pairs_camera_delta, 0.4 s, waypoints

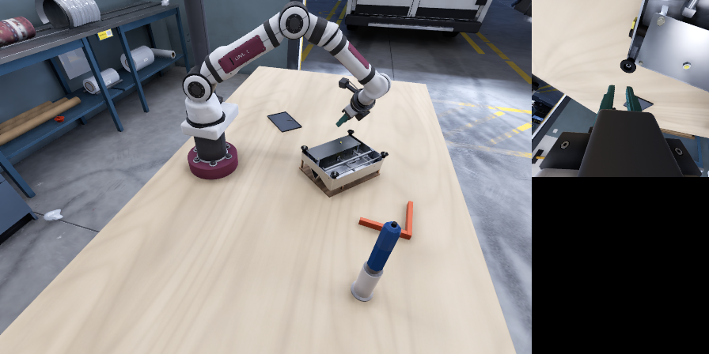R 276 -201 959, -11 19 98, -80 57 -20, 20. Camera 591, 0 -75 -66

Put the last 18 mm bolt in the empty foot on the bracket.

position x=-20 y=-11 z=+30 rotation rx=-2.1 ry=-9.5 rz=-24.9
